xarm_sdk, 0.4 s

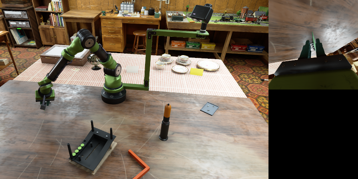R 201 -378 821, -34 -41 -85, 52 -83 20, 21. Camera 1036 231 1515, -83 -7 -55, -10 99 2
arm.set_servo_cartesian([200.6, -377.7, 820.6, 167.0, 29.4, 25.3])
arm.set_gripper_position(189)

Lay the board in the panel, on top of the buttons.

arm.set_servo_cartesian([197.7, -381.9, 812.2, 167.2, 29.2, 25.7])
